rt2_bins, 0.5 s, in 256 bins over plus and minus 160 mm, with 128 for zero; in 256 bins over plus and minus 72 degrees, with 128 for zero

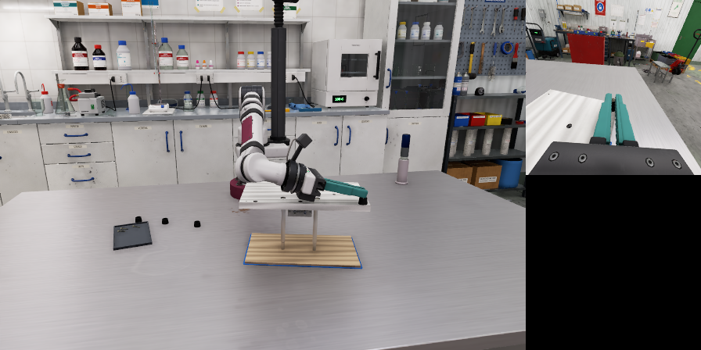R 556 162 185, 5 97 -26, 100 -6 0, 6. Camera 1274 -168 449, -95 15 -28, 16 99 -1

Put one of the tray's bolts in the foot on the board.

0 128 128 127 128 128 128 186
